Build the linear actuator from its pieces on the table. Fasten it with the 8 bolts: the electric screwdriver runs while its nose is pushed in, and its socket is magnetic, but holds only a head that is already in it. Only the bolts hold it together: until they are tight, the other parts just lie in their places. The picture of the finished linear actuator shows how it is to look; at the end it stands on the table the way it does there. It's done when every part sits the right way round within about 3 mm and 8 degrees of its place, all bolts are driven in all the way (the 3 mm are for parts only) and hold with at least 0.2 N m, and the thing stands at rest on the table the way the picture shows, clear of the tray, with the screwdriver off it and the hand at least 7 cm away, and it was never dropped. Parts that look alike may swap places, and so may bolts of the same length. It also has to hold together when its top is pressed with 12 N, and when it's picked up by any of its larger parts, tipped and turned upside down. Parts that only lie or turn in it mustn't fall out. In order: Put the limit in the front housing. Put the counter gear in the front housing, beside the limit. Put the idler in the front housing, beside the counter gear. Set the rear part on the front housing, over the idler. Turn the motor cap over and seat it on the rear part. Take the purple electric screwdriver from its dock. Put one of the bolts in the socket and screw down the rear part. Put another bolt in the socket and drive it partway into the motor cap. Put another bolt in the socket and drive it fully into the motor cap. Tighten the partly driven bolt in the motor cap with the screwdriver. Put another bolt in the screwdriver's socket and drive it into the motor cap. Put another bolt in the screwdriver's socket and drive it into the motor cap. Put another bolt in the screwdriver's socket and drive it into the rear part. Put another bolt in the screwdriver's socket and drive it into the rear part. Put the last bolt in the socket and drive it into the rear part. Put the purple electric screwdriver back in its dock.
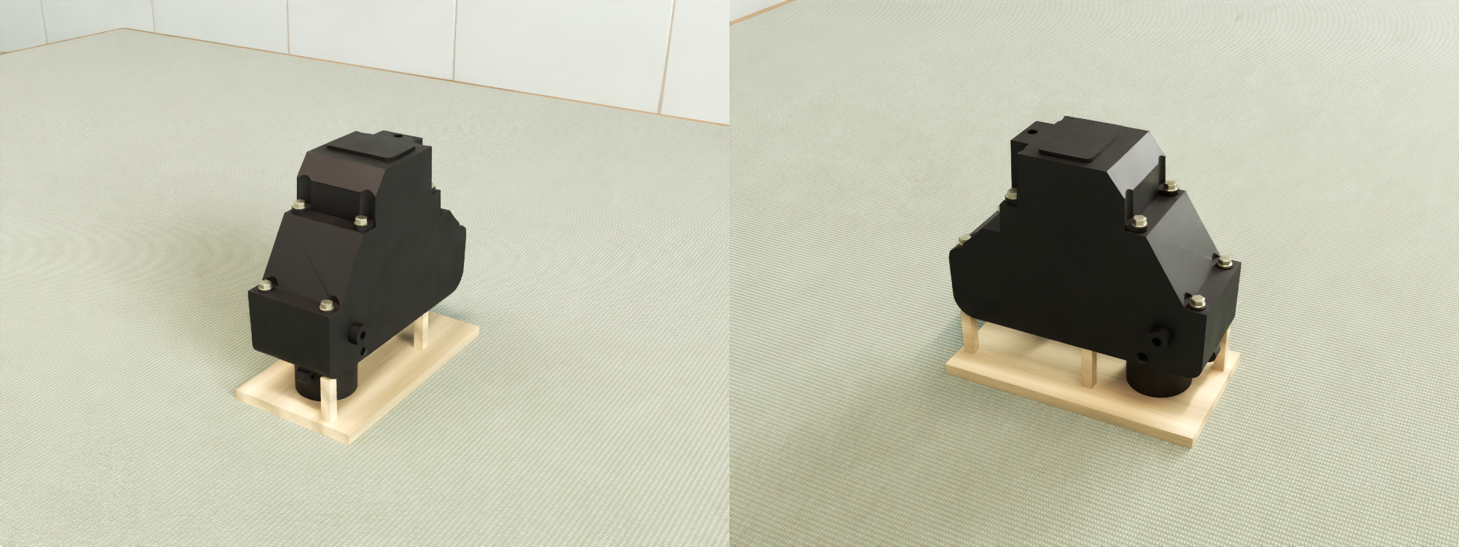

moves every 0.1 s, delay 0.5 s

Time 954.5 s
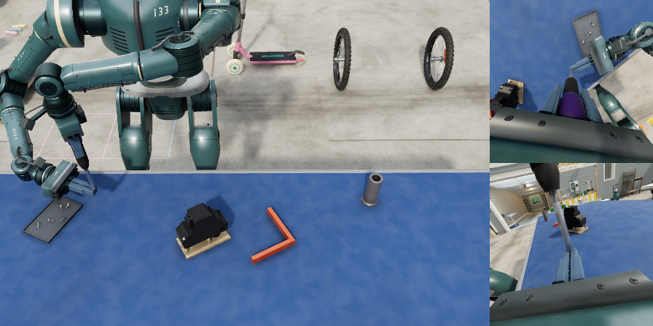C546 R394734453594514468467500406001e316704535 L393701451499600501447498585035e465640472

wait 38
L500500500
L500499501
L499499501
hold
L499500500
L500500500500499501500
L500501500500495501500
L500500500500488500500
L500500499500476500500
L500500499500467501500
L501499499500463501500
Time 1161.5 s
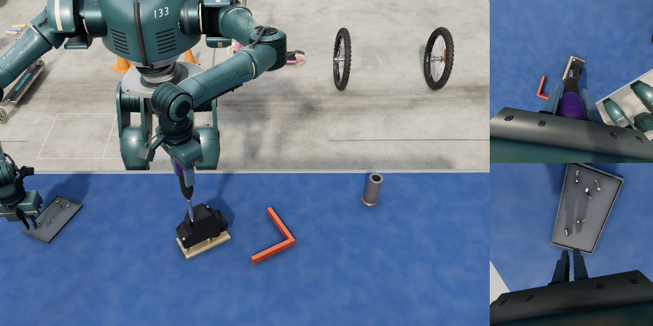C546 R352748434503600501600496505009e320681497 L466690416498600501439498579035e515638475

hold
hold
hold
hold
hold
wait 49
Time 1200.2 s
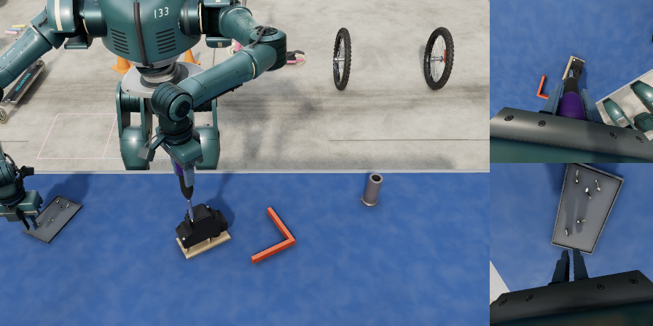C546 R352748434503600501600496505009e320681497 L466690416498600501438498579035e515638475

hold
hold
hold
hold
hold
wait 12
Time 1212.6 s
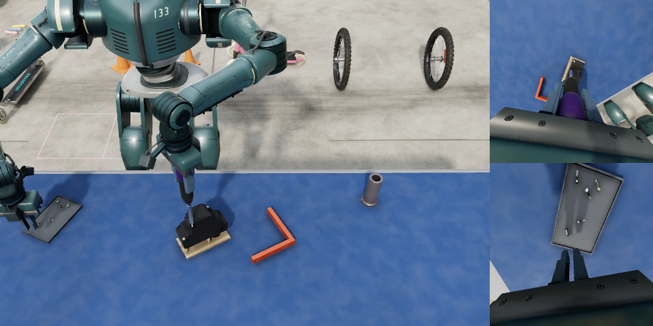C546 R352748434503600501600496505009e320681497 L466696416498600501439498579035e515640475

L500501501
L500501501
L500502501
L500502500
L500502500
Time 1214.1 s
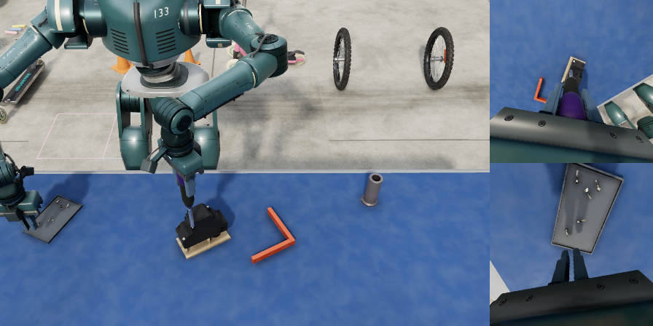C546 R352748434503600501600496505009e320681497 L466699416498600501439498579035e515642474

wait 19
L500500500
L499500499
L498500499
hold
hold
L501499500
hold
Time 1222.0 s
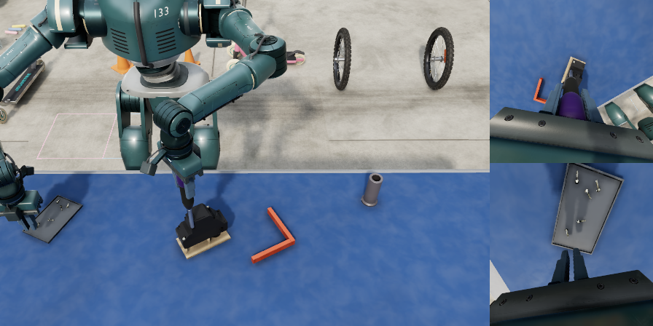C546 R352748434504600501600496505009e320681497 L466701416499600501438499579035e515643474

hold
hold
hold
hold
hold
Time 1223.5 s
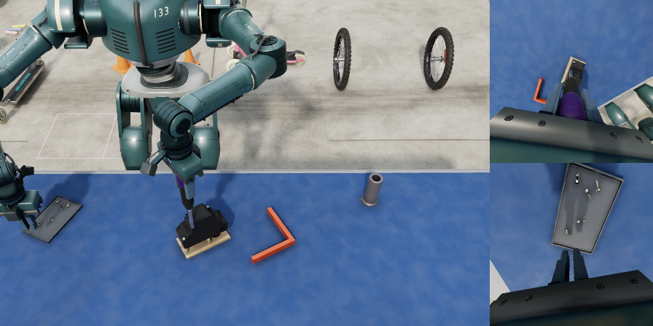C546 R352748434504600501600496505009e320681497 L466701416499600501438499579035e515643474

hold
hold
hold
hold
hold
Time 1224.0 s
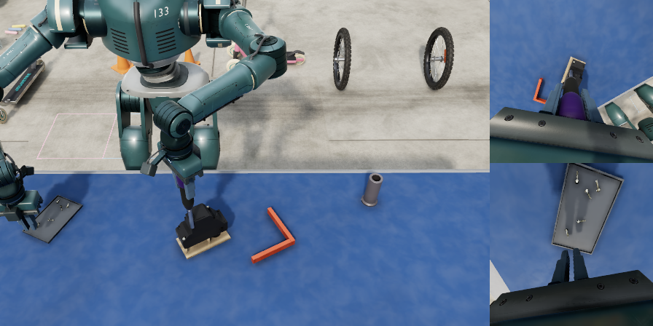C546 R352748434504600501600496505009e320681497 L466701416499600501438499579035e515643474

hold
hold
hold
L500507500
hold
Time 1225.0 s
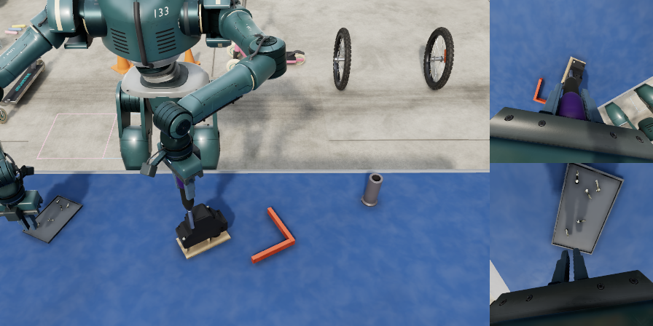C546 R352748434504600501600496505009e320681497 L466702416499600501438499579035e515643474

hold
hold
hold
hold
hold
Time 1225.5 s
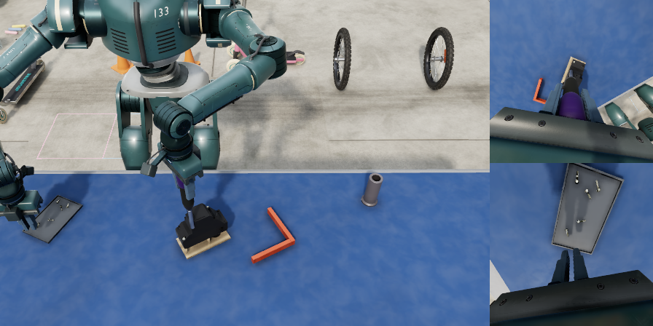C546 R352748434504600501600496505009e320681497 L466702416499600501438499579035e515643474

hold
hold
hold
hold
hold
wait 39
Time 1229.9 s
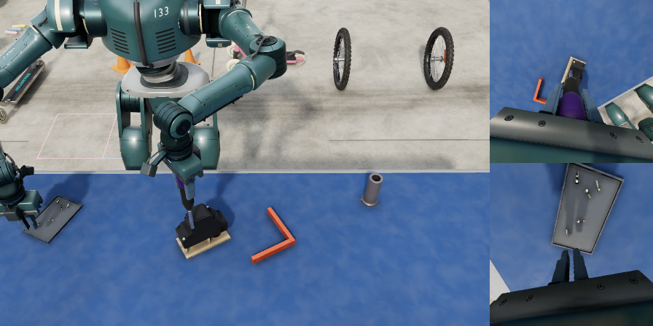C546 R352748434504600501600496505009e320681497 L466702416499600501438499579035e515643474

hold
R500502501
R500505503
R499509507
R499512512
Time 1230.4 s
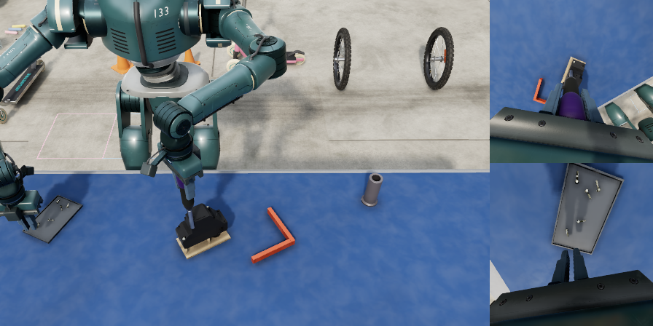C546 R352748434504600501600496505009e320681497 L466702416499600501438499579035e515643474

R499513512
R499513509
R500511505
R501509502
R500507499
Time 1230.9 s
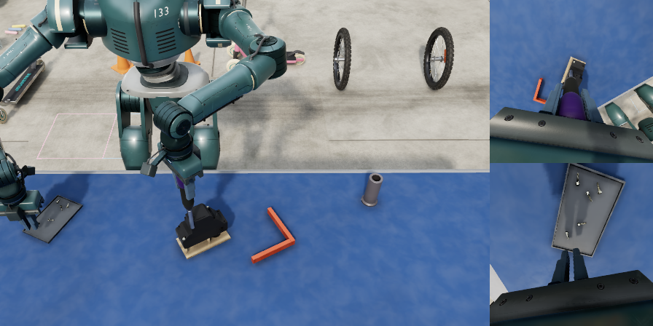C546 R352750436504600501600496506009e319682498 L466702416499600501438499579035e515643474

R500505499
R500503500
hold
R499501500500500500497
hold
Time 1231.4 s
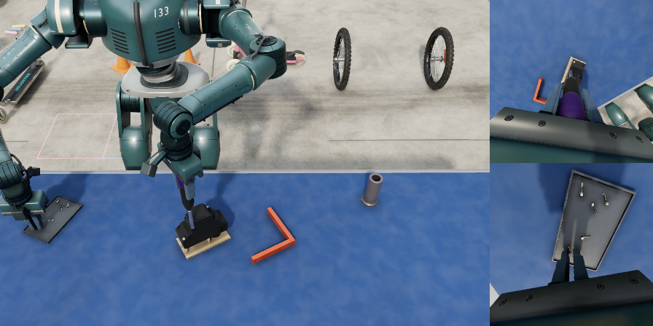C546 R351756440504600501600496505009e318684501 L466702416499600501438499579035e515643474

R499501499500500500497
R500501499500500500497
hold
hold
hold
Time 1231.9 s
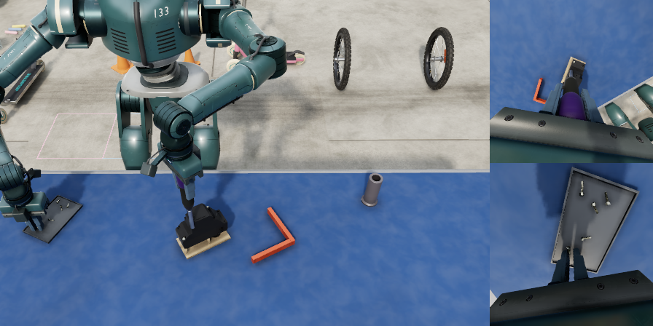C546 R351757440504600501600496505009e318684501 L466702416499600501438499579035e515643474

hold
hold
hold
hold
hold
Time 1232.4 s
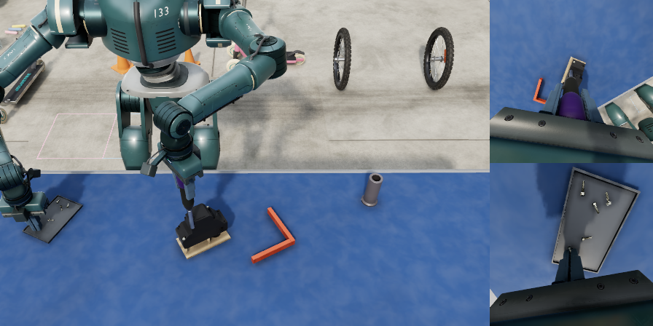C546 R351757440504600501600496505002e318684501 L466702416499600501438499579035e515643474

hold
hold
hold
hold
hold
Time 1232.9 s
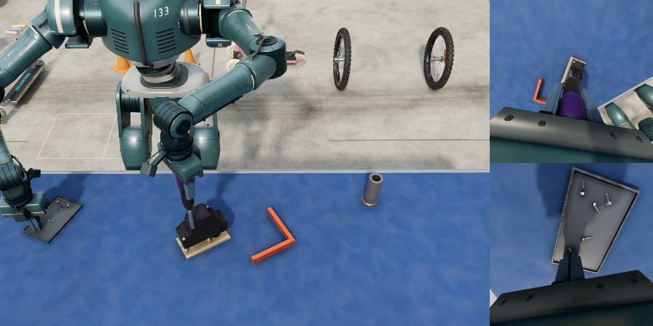C546 R351757440504600501600496505002e318684501 L466702416499600501438499579035e515643474

hold
hold
hold
hold
hold
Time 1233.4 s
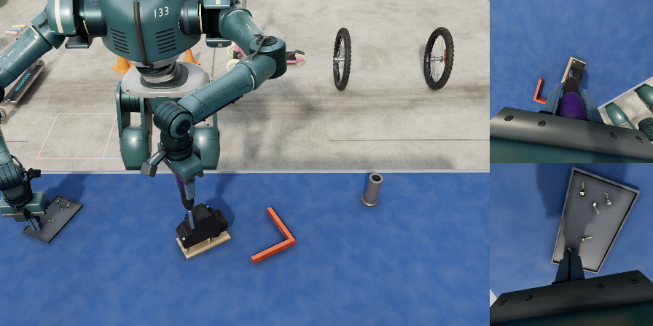C546 R351757440504600501600496505002e318684501 L466702416499600501438499579035e515643474

hold
hold
hold
hold
hold
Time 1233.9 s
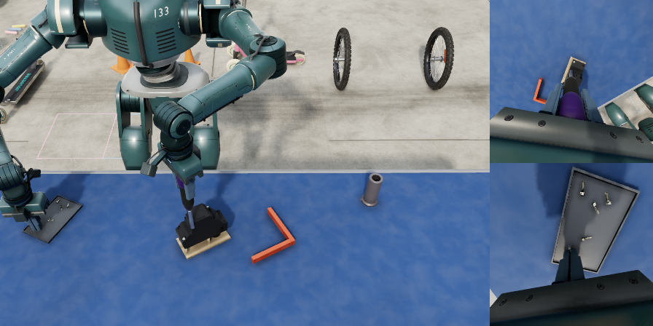C546 R351757440504600501600496505002e318684501 L466702416499600501438499579035e515643474

hold
hold
hold
hold
hold
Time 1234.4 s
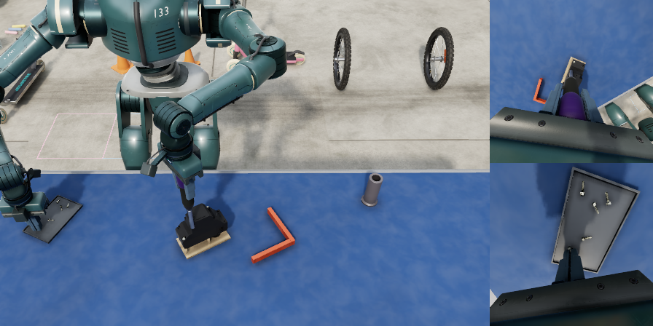C546 R351757440504600501600496505002e318684501 L466702416499600501438499579035e515643474

hold
hold
hold
hold
hold
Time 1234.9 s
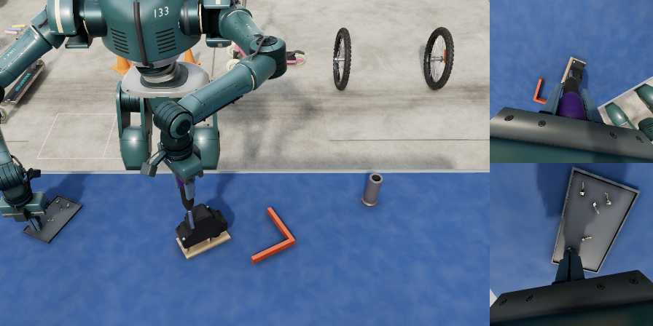C546 R351757440504600501600496505002e318684501 L466702416499600501438499579035e515643474

hold
L500505500
R500495500 L500493500500497500500
R500488500 L500480500500495500500
R500484500 L500481500500496500500
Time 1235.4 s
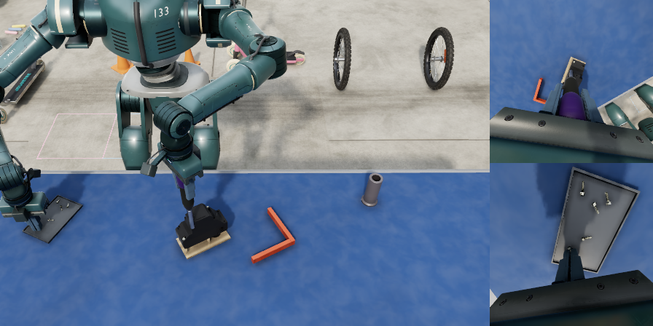C546 R351757440504600501600496505002e318684501 L466702416499600501438499579035e515643474

R500485500
R499491500
hold
hold
hold
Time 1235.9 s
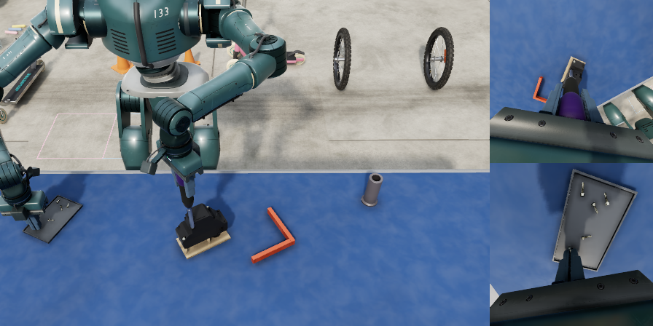C546 R351756440504600501600496505002e317683501 L466699416499600501436498577035e515641474

hold
hold
hold
hold
hold
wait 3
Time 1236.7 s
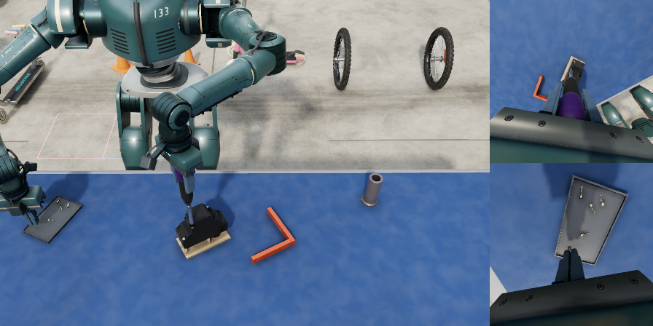C546 R351751440504600501600496505002e316682502 L466696416499600501434498575035e515640474

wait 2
L500498500
L500493501
L501487503
L507480512
L513478521
L518487528
L519500530
L514507524501500500500
L507508516
R500500500 L502506508501500500500
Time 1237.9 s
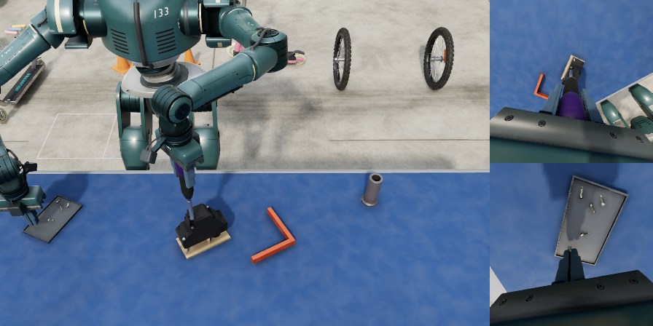C546 R351751440504600501600496505002e316682502 L467691418499600501434499575035e517638476

L501502502
hold
L500499500
hold
hold
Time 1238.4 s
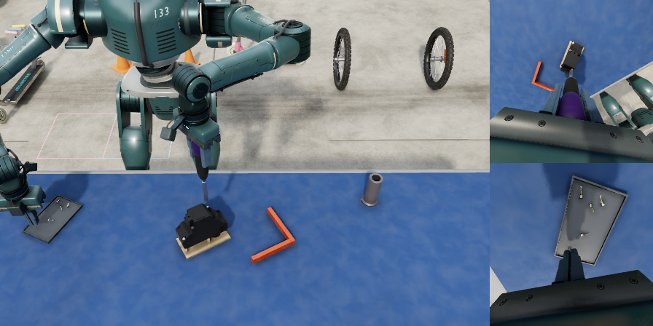C546 R351751440504600501600496505002e316682502 L475690431499600501434498575035e530638483

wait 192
L500500500
L500502501
L500503501
L500504500
L501505500
L501505501
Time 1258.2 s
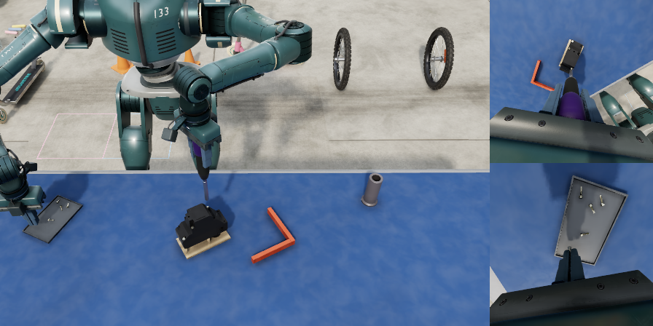C546 R351751440504600501600496505002e316682502 L475691432498600501434498575035e530638483

L500504501
L500504500
L499504500
L499504500
L499504500
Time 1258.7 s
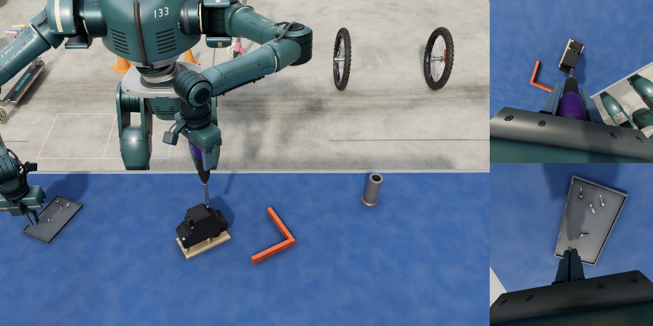C546 R351751440504600501600496505002e316682502 L475694432498600501434498575035e531640483

L499505500
L500504500
L500503500
L500502500
L500502501
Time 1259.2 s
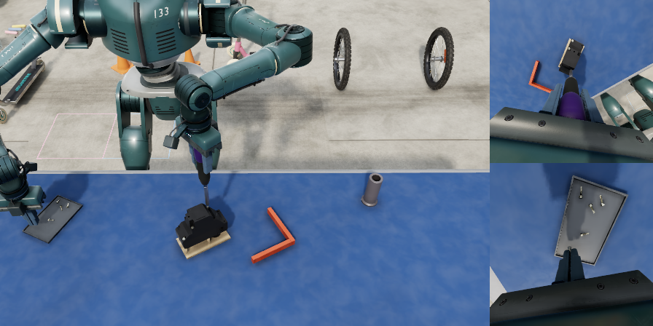C546 R351751440504600501600496505002e316682502 L475697432498600501434498575035e531641483

L500502500
L500502500
L500499500
hold
hold
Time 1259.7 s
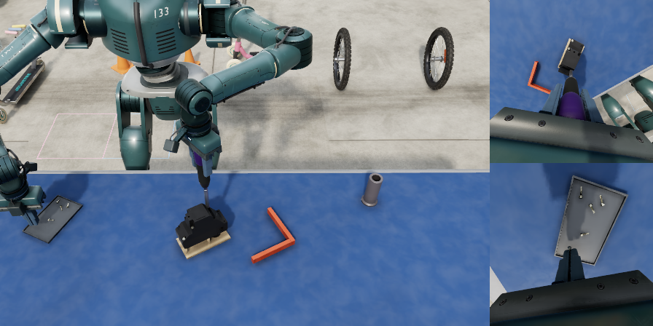C546 R351751440504600501600496505002e316682502 L475699432498600501434498575035e531642483

hold
hold
hold
hold
hold
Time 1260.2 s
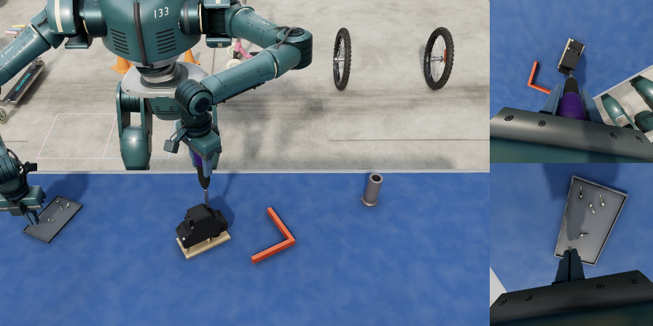C546 R351751440504600501600496505002e316682502 L475699432498600502434498575035e531642483

hold
hold
hold
hold
hold
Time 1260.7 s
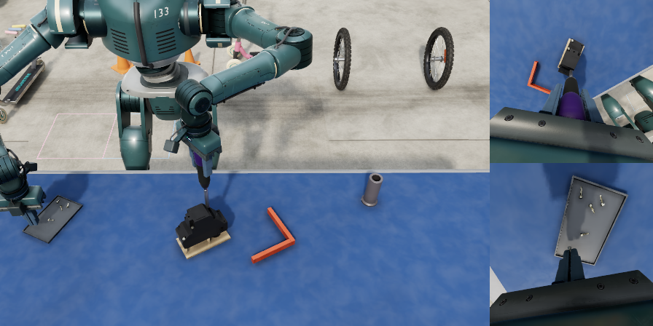C546 R351751440504600501600496505002e316682502 L475699432498600502434498575035e531642483

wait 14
L500500500
L500503500
L500505500
hold
hold
hold
hold
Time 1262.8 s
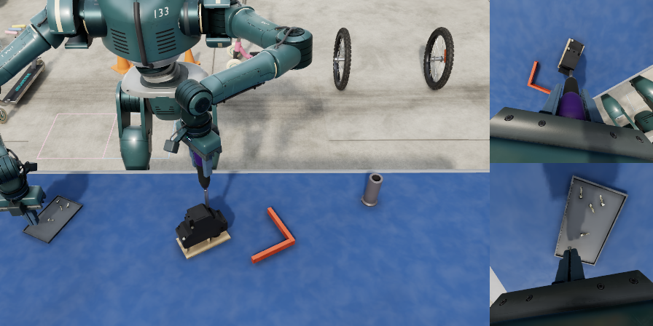C546 R351751440504600501600496505002e316682502 L475699432498600501434498575035e531642483

L501504500
L501505500
L500505500
L500505500
L500506499
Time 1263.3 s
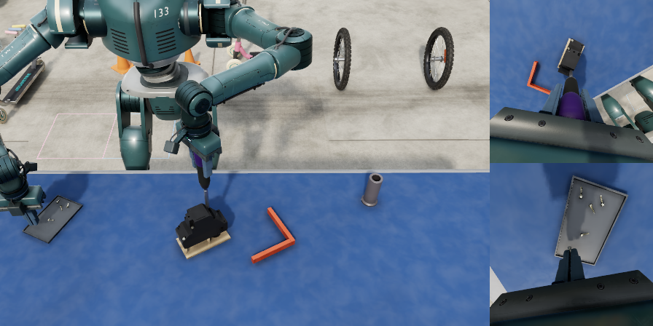C546 R351751440504600501600496505002e316682502 L475700432498600502434498575035e531643483

hold
L501506500
hold
L501506500
hold
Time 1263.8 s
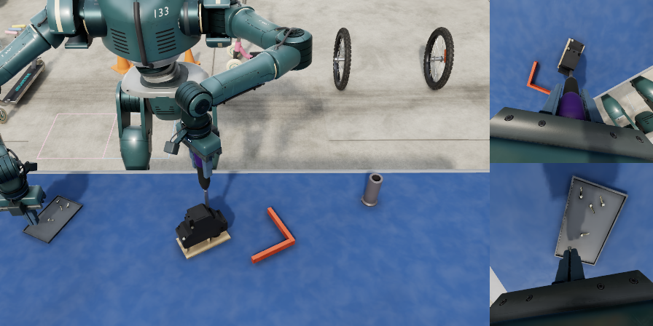C546 R351751440504600501600496505002e316682502 L475701432499600501434498575035e531643483

L500507500
hold
hold
hold
hold
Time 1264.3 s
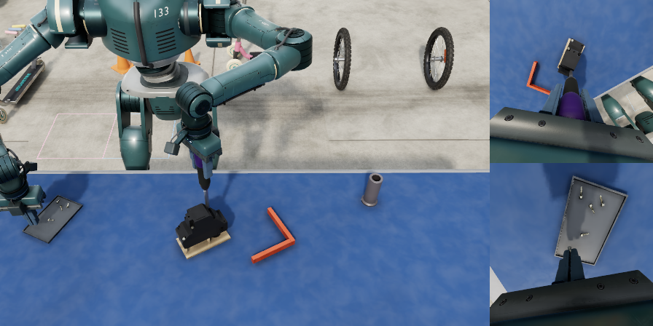C546 R351751440504600501600496505002e316682502 L475701432498600502434498575035e531643483

L501507499
hold
hold
hold
hold
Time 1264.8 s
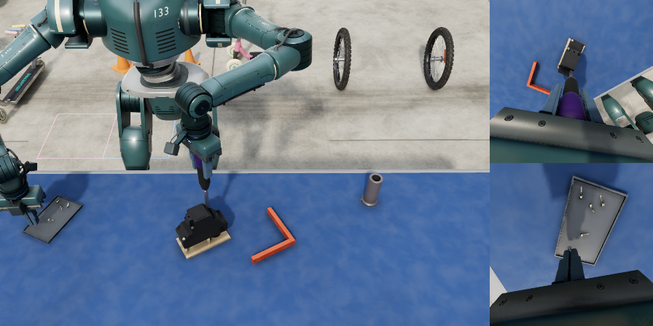C546 R351751440504600501600496505002e316682502 L475701432499600501434498575035e531643483

hold
L500507500
hold
hold
hold
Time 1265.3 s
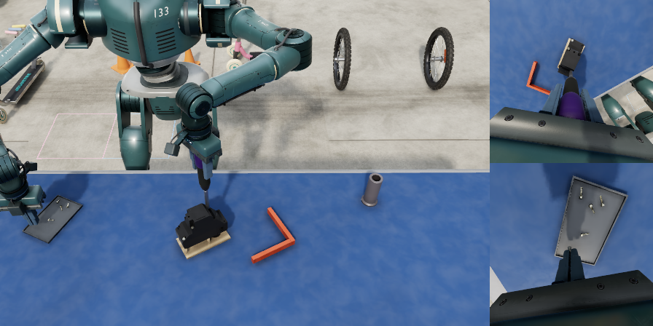C546 R351751440504600501600496505002e316682502 L475701432498600502434498575035e531643483

hold
hold
hold
L501507500
hold
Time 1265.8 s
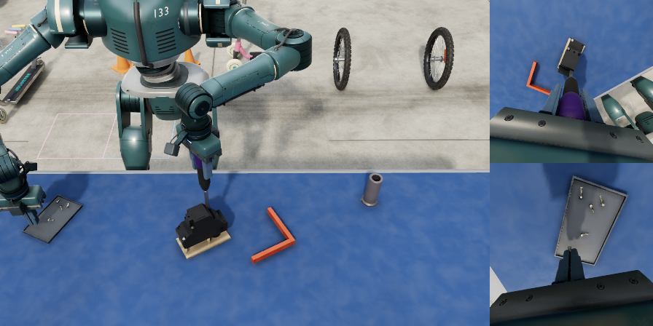C546 R351751440504600501600496505002e316682502 L475701432499600502434498575035e531643482

hold
hold
hold
hold
hold
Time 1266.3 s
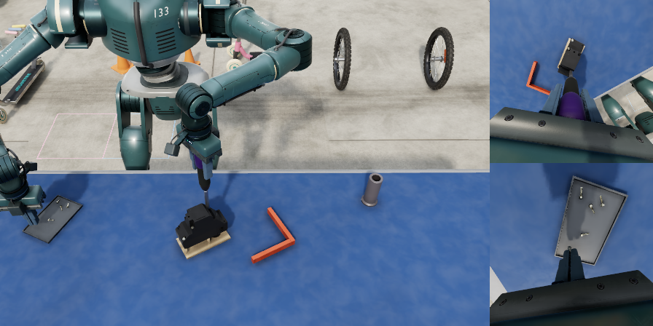C546 R351751440504600501600496505002e316682502 L475702432498600502434498575035e531643483

hold
hold
hold
hold
hold
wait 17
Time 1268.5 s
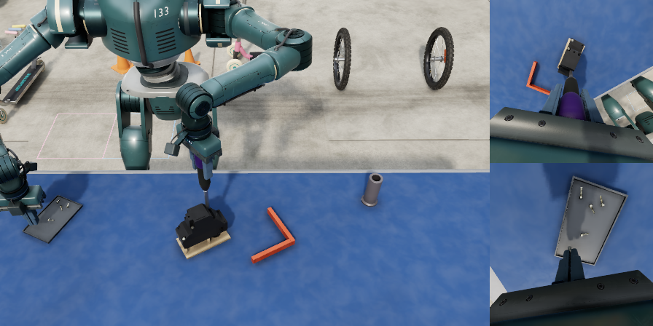C546 R351751440504600501600496505002e316682502 L475702432498600502434498575035e531643483

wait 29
L501501499500499500500
L502486499500496500500
L502478499500495500500
L501482500499497500500
hold
hold
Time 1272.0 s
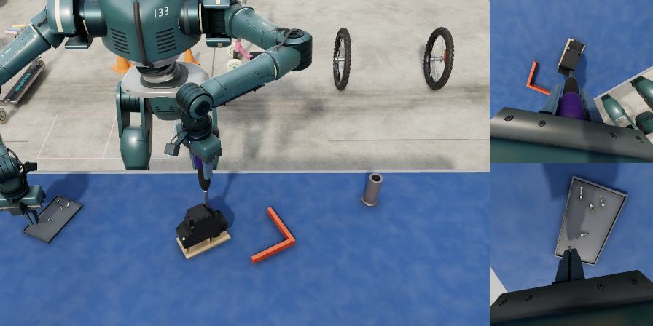C546 R351751440504600501600496505002e316682502 L475702432498600502434498575035e531643483

hold
hold
hold
hold
hold
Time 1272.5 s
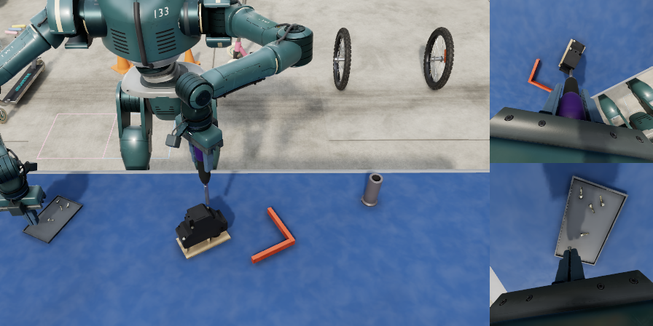C546 R351751440504600501600496505002e316682502 L476695432498600501430498572035e531641483

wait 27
R501499500 L500497500
R503498501502501499500 L498495500500499500500
R508495503505503498500 L490490503500497500500
R513494505508505496500 L481487506500494500500
R518493507511507494500 L468487509500489499500
R520493507513509493500 L458489510500485500500
R521493507513509493500 L454490511500484500500
R521493508514509493500 L454490512500484500500
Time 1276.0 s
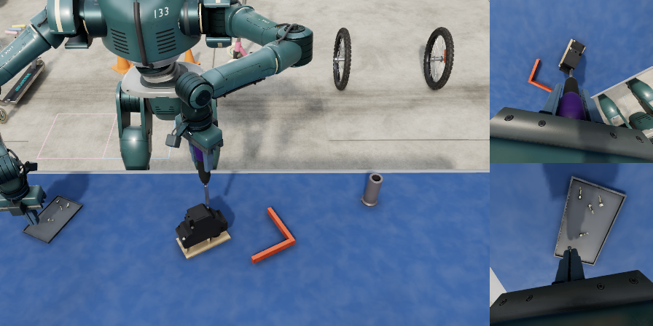C546 R351751440504600501600496505002e316682501 L476695431498600501430498572035e531640483

R521492508514509494500 L455491513500484500500
R522491507514509493500 L455491513500484500500
R523491507514509493500 L455492512500484500500
R522492507514509493500 L455492512500484501500
R522492507513509493500 L456491513500484501500
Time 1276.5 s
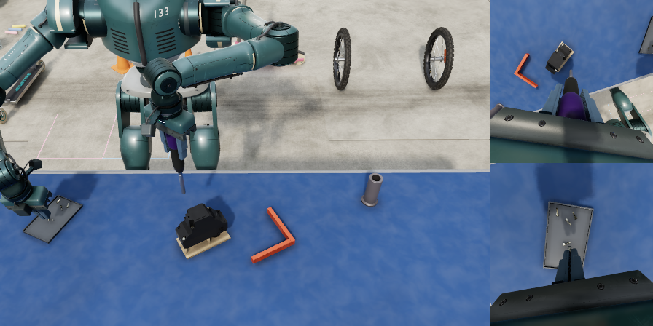C546 R362746443517596521598485489002e322683496 L458689436498600501416498555035e520636478

R522492508513509493500 L458491514499484500500
R523492508514509493500 L462493513500485500500
R523492507514509493500 L468494510500488500500
R523492506514509493500 L480496506500492500500
R523491506514509494500 L490498503
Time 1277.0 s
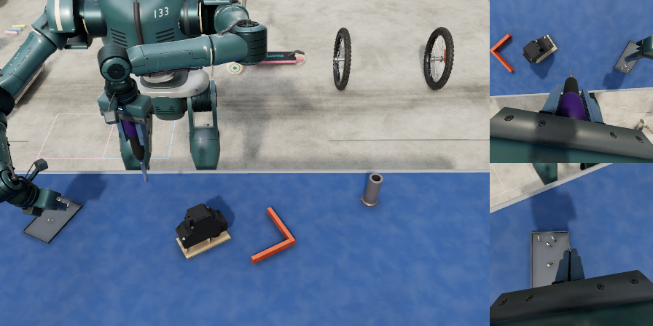C546 R373741446532586539593479470002e329685490 L436685443498600500405498530035e501632473

R523491505514509494500 L497499500500499501500
R523491505513509493500
R522492504513510493500
R522491503514510493500
R521491504514509493500
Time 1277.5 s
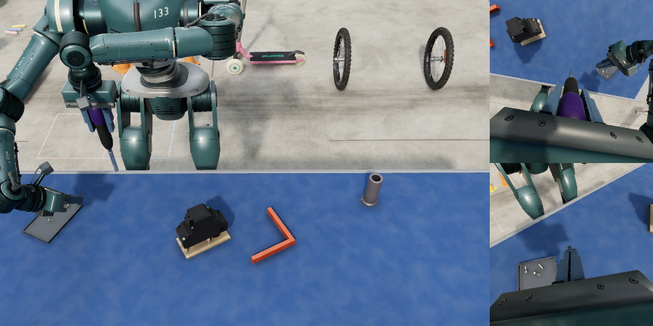C546 R386735449552566553582478447002e336689488 L415681450498600499400498503035e485628472

R521490505513509493500
R521490504513509493500
R521490503513509493500
R519493503513508494500
R516494502511507495500
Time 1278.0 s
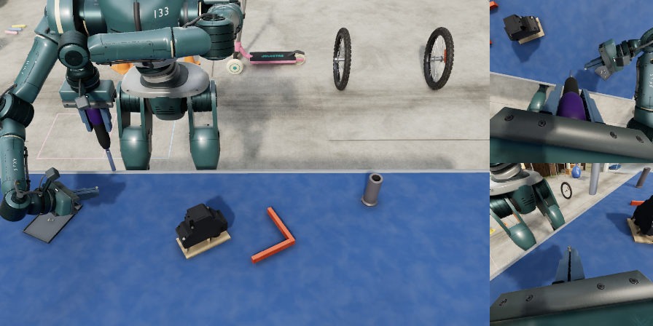C546 R399730451569544557568485428002e341693488 L414681450497600499400497502035e485629472

R510496501506505496500
R504498500503502498500
R501500500
R501500500
hold
